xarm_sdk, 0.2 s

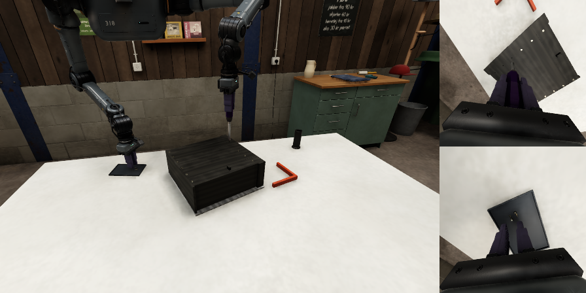R 231 -95 30, -1 0 -100, 84 -54 -1, 20. L 387 354 311, 0 0 -100, 78 -62 0, 27. Base. Camera 1208 74 581, -85 24 -46, 28 96 -2
right.set_servo_cartesian([230.6, -94.9, 29.8, -179.5, 0.4, 57.5])
right.set_gripper_position(179)
left.set_servo_cartesian([387.2, 354.2, 311.4, 180.0, -0.1, 51.7])
left.set_gripper_position(247)
base.move(0.0, 0.0, 0.0)

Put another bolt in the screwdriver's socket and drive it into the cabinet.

right.set_servo_cartesian([231.5, -94.7, 30.1, -179.5, 0.3, 57.5])
left.set_servo_cartesian([387.6, 364.0, 300.2, 180.0, -0.2, 51.7])
left.set_gripper_position(0)
